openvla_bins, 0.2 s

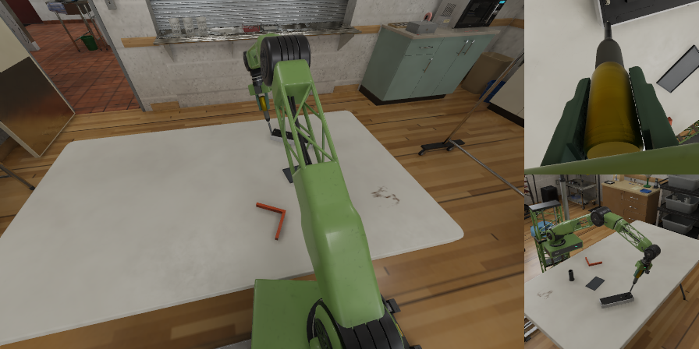R 15 -353 1075, 23 84 50, 93 -3 -37, 34. Base. Head 2 48. Camera 747, 0 -67 -74

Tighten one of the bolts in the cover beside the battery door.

128 129 130 128 128 128 61 128 128 128 128 128
